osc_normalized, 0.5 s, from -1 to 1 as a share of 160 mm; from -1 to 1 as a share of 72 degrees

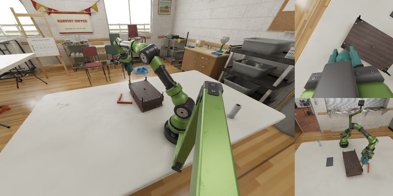R 494 -261 246, 1 -38 -93, -100 -1 -1, 39. Camera 16 421 561, 33 -73 -60, -91 -41 0

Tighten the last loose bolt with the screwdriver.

[0.000, 0.000, 0.000, 0.000, 0.000, 0.000, 1.00]
